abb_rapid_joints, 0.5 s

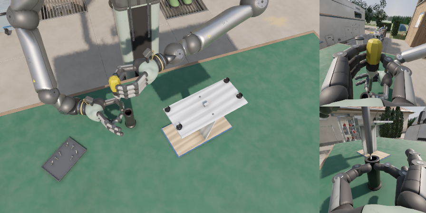R joints -4 42 -24 70 -42 55 93, 435 -217 852, 46 89 2, 89 -46 -1, 4, tips 0 -12 128, 23 80 144, 0 10 130, -23 80 144. L joints 39 25 -90 103 14 1 131, 431 -213 1032, 30 -95 1, -95 -30 0, 27, tips 0 24 144, 23 -20 146, 0 -20 146, -23 -20 147. Torso joints 841. Base. Camera 863 -233 1634, -46 18 -87, 33 94 2
T_ROB_R: MoveAbsJ [-3.9,41.7,-24.0,70.5,-42.0,54.8,93.4], vmax, fine, tool0;
T_ROB_R: g_MoveTo 3.6;
T_ROB_R: Set_thumb [0.0,-11.7,128.0];
T_ROB_R: Set_index [23.0,80.3,143.5];
T_ROB_R: Set_middle [0.0,9.5,130.1];
T_ROB_R: Set_ring [-23.0,79.8,143.8];
T_ROB_L: MoveAbsJ [39.0,24.8,-89.8,102.6,13.7,1.4,130.7], vmax, fine, tool0;
T_ROB_L: g_MoveTo 26.7;
T_ROB_L: Set_thumb [0.0,24.0,144.4];
T_ROB_L: Set_index [23.0,-20.5,146.3];
T_ROB_L: Set_middle [0.0,-20.4,146.3];
T_ROB_L: Set_ring [-23.0,-20.4,146.8];
Set_torso [841.0];
Set_base [0.0,0.0,0.0];

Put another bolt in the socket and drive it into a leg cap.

T_ROB_R: MoveAbsJ [-6.5,41.9,-21.3,72.7,-41.6,54.0,94.2], vmax, fine, tool0;
T_ROB_R: g_MoveTo 0.0;
T_ROB_R: Set_thumb [0.0,-6.1,128.6];
T_ROB_R: Set_index [23.0,102.3,128.5];
T_ROB_R: Set_middle [0.0,4.0,130.9];
T_ROB_R: Set_ring [-23.0,102.8,128.7];
T_ROB_L: MoveAbsJ [41.4,27.6,-89.9,104.4,13.3,1.8,132.8], vmax, fine, tool0;
T_ROB_L: g_MoveTo 12.1;
T_ROB_L: Set_thumb [0.0,-1.0,134.2];
T_ROB_L: Set_index [23.0,-7.7,142.3];
T_ROB_L: Set_middle [0.0,-5.5,140.5];
T_ROB_L: Set_ring [-23.0,-4.8,141.7];
